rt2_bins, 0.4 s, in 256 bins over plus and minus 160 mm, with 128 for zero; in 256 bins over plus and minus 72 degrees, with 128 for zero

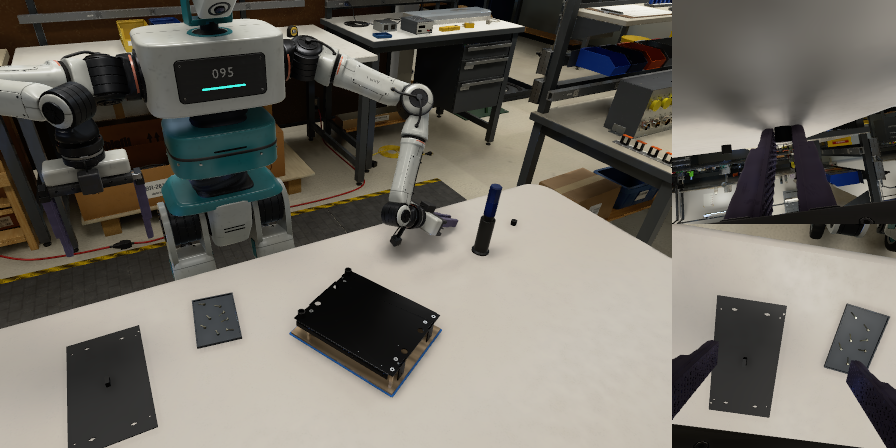R 379 -302 261, 0 0 -100, 0 100 0, 128. L 322 590 16, -15 89 -42, -99 -17 0, 16. Base. Camera 1187 -244 782, -73 38 -57, 45 89 2

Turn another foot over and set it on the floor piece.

0 128 128 128 128 128 128 0 127 128 130 127 128 128 254 128 128 128
